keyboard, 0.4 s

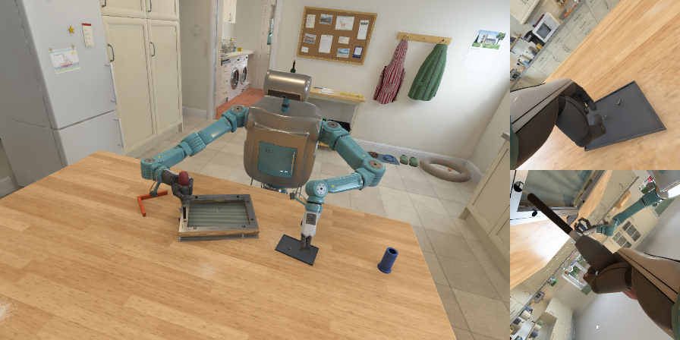R -184 532 735, 35 0 -94, 94 -5 35, 0, tips 35 62 103, 20 36 70, 6 35 69. L 254 712 730, 0 100 0, 17 0 99, 4, tips 18 -34 106, 18 -61 108, 6 -44 74. Base. Camera 1501, 5 48 87, 99 -10 0

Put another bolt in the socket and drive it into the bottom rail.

R> f2 middle 0 1 0 L> a1 f3 w1 x1
